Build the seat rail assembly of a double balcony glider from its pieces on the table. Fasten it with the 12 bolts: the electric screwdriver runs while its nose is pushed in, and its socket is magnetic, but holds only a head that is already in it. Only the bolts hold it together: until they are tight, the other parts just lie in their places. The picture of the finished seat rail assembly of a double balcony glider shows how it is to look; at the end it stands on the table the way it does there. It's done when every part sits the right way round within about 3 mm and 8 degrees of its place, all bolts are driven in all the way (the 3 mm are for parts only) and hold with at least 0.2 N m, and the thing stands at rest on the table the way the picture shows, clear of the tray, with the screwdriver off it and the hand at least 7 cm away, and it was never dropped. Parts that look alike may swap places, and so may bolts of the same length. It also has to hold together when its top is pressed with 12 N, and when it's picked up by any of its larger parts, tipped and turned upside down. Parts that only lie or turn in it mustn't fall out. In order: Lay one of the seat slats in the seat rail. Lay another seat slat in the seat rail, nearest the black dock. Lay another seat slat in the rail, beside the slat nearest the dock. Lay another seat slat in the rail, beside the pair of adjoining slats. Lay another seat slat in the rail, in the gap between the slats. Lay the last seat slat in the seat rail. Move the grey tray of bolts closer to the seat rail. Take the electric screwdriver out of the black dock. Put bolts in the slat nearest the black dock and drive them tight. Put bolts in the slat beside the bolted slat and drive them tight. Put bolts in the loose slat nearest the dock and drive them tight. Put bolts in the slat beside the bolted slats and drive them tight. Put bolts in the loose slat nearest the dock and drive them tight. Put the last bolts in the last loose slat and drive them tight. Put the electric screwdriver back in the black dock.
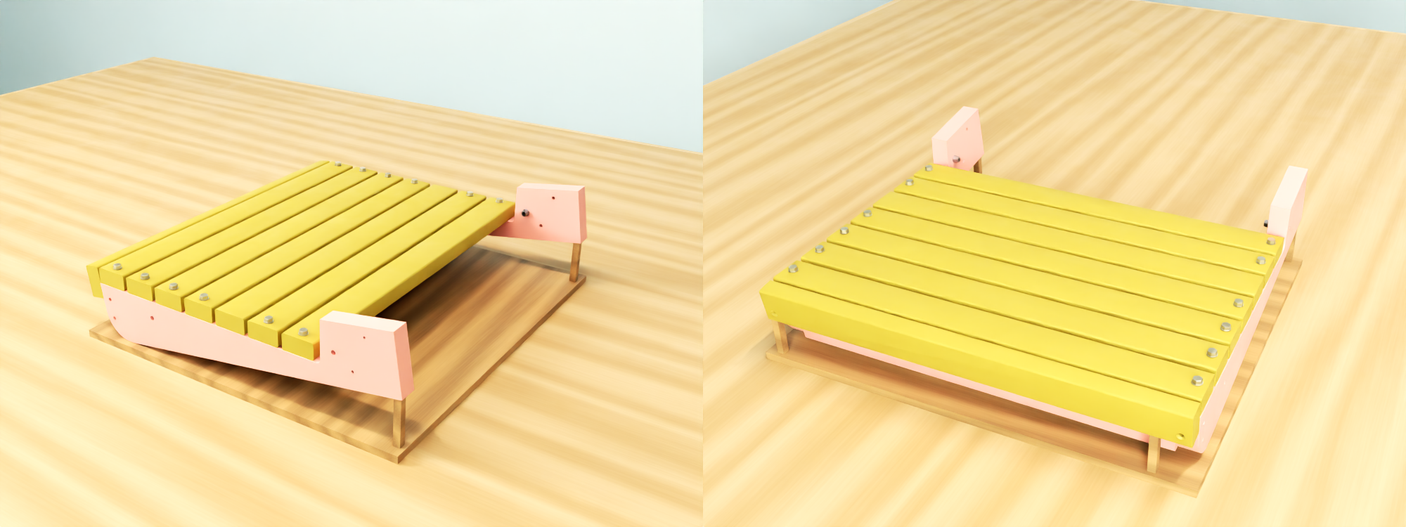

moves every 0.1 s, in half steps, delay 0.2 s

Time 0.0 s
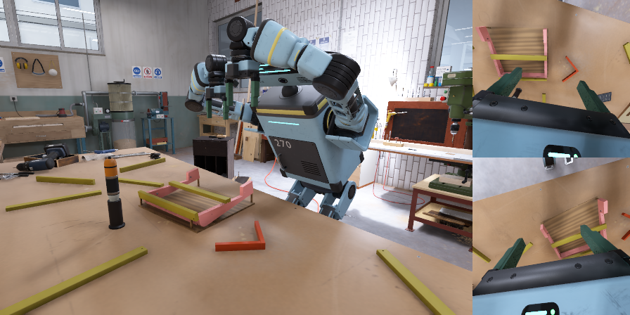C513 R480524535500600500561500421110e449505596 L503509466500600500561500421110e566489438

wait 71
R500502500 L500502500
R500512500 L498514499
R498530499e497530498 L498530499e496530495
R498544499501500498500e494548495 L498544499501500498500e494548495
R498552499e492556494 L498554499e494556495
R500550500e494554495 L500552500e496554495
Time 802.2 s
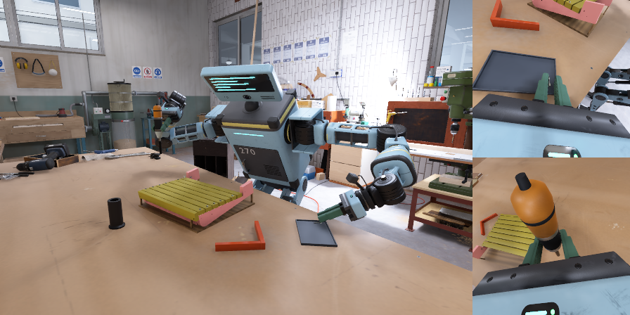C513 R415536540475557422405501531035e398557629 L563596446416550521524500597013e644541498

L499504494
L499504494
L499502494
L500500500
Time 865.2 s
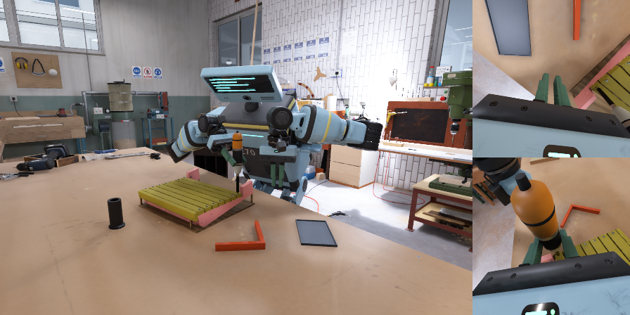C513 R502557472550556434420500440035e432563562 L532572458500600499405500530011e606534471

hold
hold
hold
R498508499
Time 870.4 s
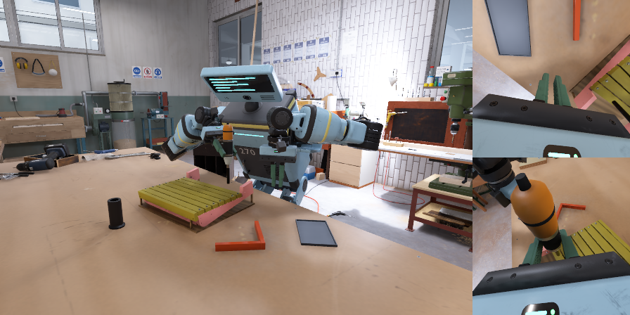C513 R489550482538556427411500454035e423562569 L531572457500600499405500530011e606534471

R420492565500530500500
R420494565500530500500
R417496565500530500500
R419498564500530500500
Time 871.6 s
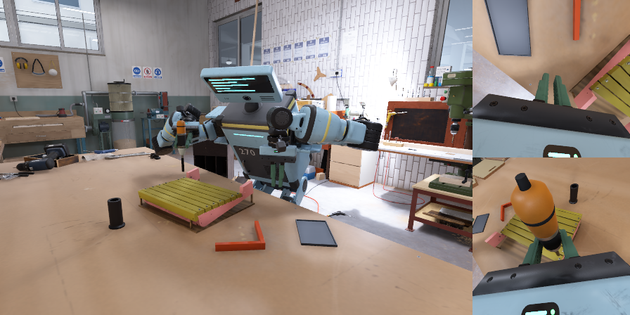C513 R442551519490556418401500511035e401564608 L531572457500600499405500530011e606534471

R499508502
R500508500
R500508500
R499506502
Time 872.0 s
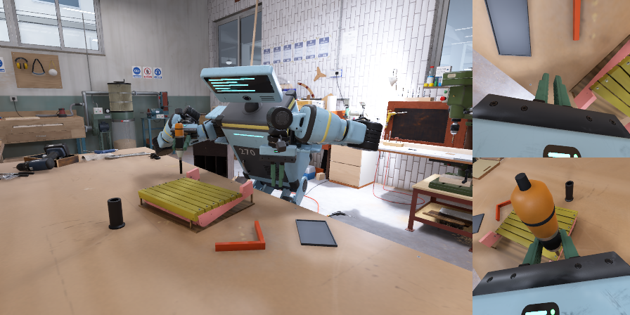C513 R441554520490556418401500512035e401565610 L531572457500600499405500530011e606534471

R499504502
R499502502
R499502502
hold
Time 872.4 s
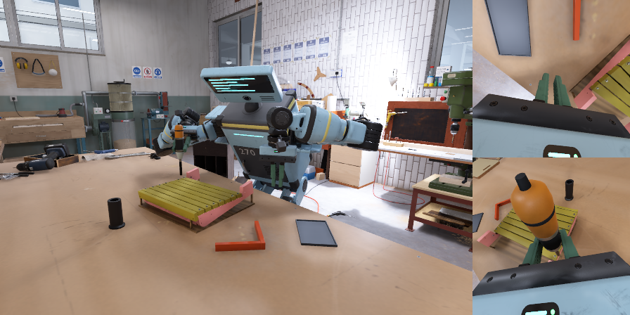C513 R441555520490556418401500512035e401566611 L531572457500600499405500530011e606534471

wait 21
R502498501
R506500499
R511500499
R513500500
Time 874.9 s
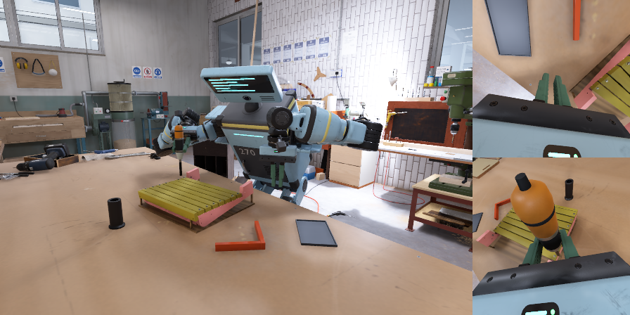C513 R441555520490556418401500512035e401566611 L531572457500600499405500530011e606534471

R511500499
R510500497
R507502498
R503504500
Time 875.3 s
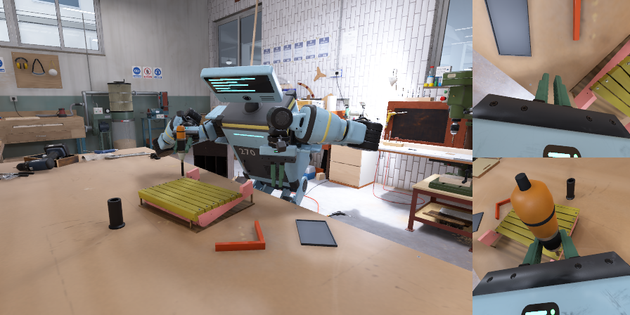C513 R443556520490556418401500512035e402567609 L531572457500600499405500530011e606534471

hold
R499502502
hold
hold
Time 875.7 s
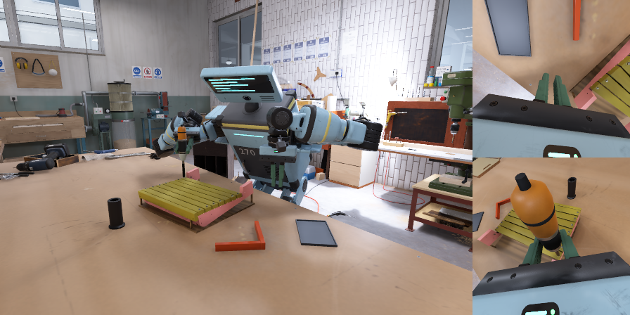C513 R444557519490556418401500512035e402567609 L531572457500600499405500530011e606534471

hold
hold
hold
hold
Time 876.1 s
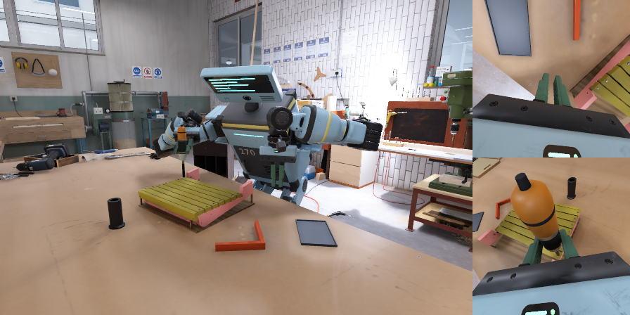C513 R444557519490556418401500512035e402567609 L531572457500600499405500530011e606534471

hold
hold
hold
hold
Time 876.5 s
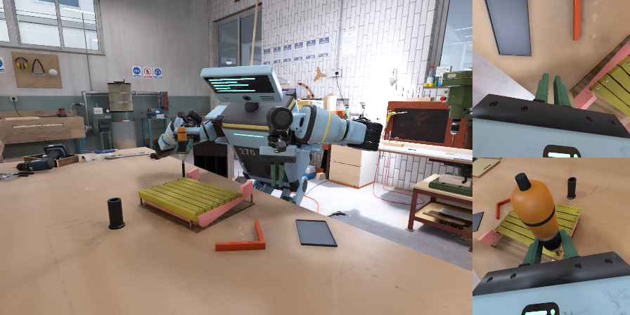C513 R444557519490556418401500512035e402567609 L531572457500600499405500530011e606534471

hold
hold
hold
R500498500
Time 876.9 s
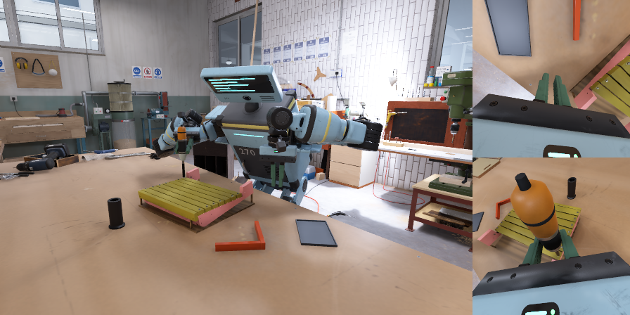C513 R444557519490556418401500512035e402567609 L531572457500600499405500530011e606534471

R500496500
hold
R502494501
R500496503
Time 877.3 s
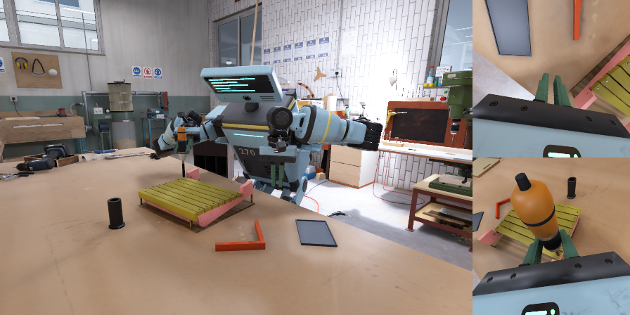C513 R444557519490556418401500512035e402567609 L531572457500600499405500530011e606534471

hold
R500502500
R501504498
hold
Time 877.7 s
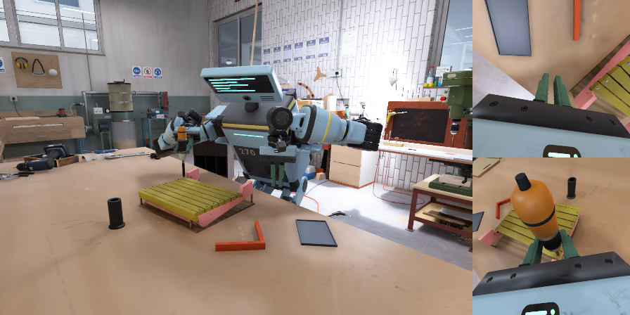C513 R444556520490556418401500512035e402567609 L531572457500600499405500530011e606534471

hold
hold
hold
hold
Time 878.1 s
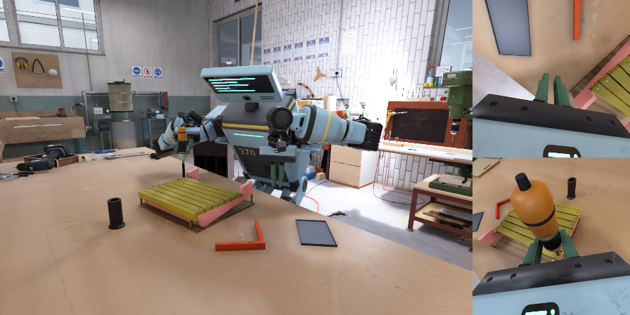C513 R444557519489556418401499512035e402567609 L531572457500600499405500530011e606534471

hold
hold
hold
hold
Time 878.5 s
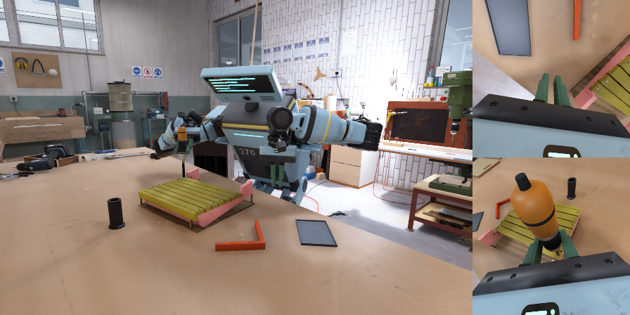C513 R444557519489556418401499512035e402567609 L531572457500600499405500530011e606534471

hold
hold
hold
hold
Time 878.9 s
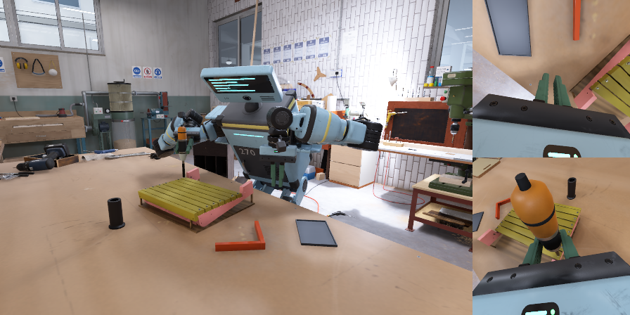C513 R444557519489556418401499512035e402567609 L531572457500600499405500530011e606534471

hold
R500500500
R501498498
R503496500
